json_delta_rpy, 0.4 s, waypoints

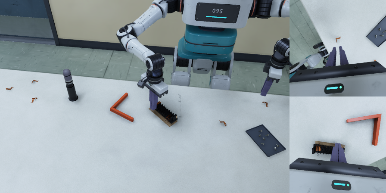R 540 -259 51, 1 -1 -100, -67 -74 0, 0. L 387 263 72, -1 -3 -100, 97 -23 0, 14. Base. Camera 1391 -180 961, -70 -10 -70, -14 99 0

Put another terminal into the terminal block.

{"right": {"position": {"x": -0.1, "y": -0.3, "z": -0.8}}, "left": {"position": {"x": -2.9, "y": 5.4, "z": -17.2}, "rotation": {"roll": 1.1, "pitch": -0.9, "yaw": 3.0}}}
